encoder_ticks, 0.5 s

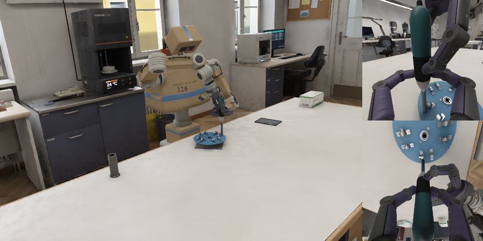R joints 120 21 -105 93 -59 23 10, 455 -81 183, 12 37 -92, -94 34 1, 24, tips 0 -19 145, 0 21 146. L joints 31 10 -66 107 20 -28 111, 463 -86 158, 74 -67 0, -67 -74 1, 24, tips 0 21 129, 0 -20 130. Torso joints 394. Base. Camera 1536 -1216 643, -75 59 -31, 63 77 -7
3416,2286,851,3107,1381,2309,2165,24,0,-19,145,0,21,146,2395,2164,1296,3262,2278,1729,3308,24,0,21,129,0,-20,130,394,0,0,2048

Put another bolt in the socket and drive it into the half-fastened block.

3413,2287,850,3108,1383,2308,2164,9,0,8,132,0,-19,123,2392,2165,1295,3261,2280,1732,3306,9,0,6,121,0,6,114,394,0,0,2048
